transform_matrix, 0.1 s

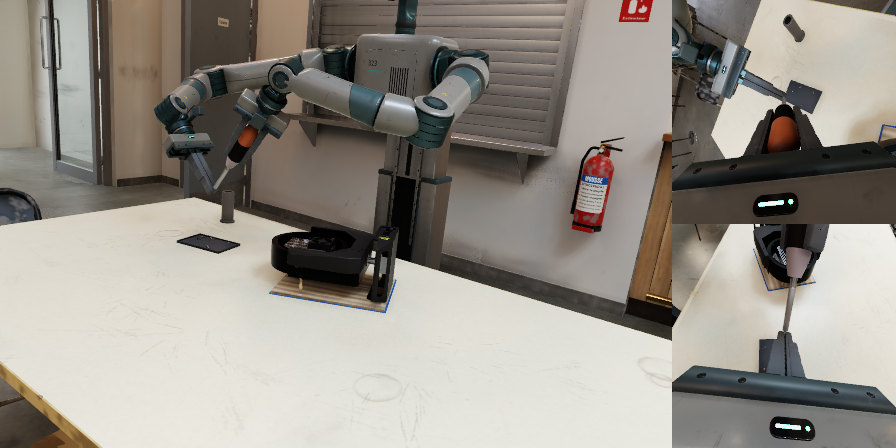R 647 -201 164, 0 69 -73, 100 0 0, 1. L 647 -107 269, 0 -61 -79, -60 63 -49, 35. Base. Camera 1597 917 475, -78 -57 -26, -60 79 8
right matrix: -0.003 1.000 0.002 0.647 0.728 0.001 0.685 -0.201 0.685 0.004 -0.728 0.164; gripper: 0.001
left matrix: -0.797 -0.604 0.002 0.647 -0.480 0.631 -0.610 -0.107 0.367 -0.487 -0.792 0.269; gripper: 0.035
base: 0.000 0.000 0.000

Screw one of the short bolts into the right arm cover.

right matrix: -0.002 1.000 0.002 0.646 0.727 0.001 0.686 -0.201 0.686 0.003 -0.727 0.164; gripper: 0.015
left matrix: -0.796 -0.606 -0.002 0.646 -0.479 0.631 -0.610 -0.108 0.371 -0.485 -0.792 0.269; gripper: 0.025
